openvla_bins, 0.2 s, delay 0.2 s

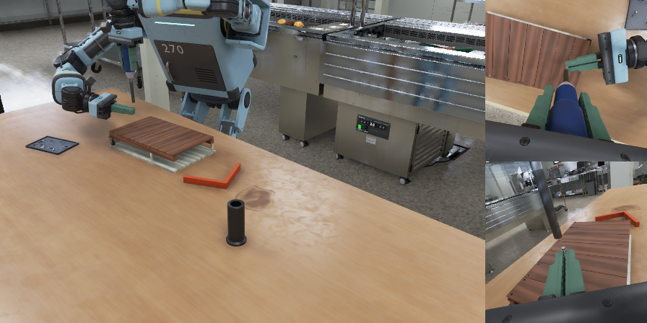R -373 -170 1477, 97 21 -10, -18 44 -88, 2. L -362 -305 1410, 1 90 44, -79 -26 55, 34. Base. Camera 619, 0 -90 -44

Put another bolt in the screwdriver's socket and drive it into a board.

128 128 128 128 128 128 7 128 133 130 128 128 128 47 128 128 128
